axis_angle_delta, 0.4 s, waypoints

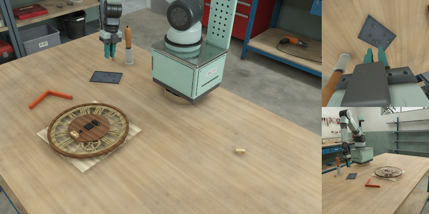R 149 -366 115, 17 -3 -99, 97 -14 17, 18. Camera 889 698 791, -57 -54 -62, -70 71 2

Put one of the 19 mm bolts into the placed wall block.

position: 0.0 0.1 -6.8; rotation: 0.59 -0.43 -0.68 0.7
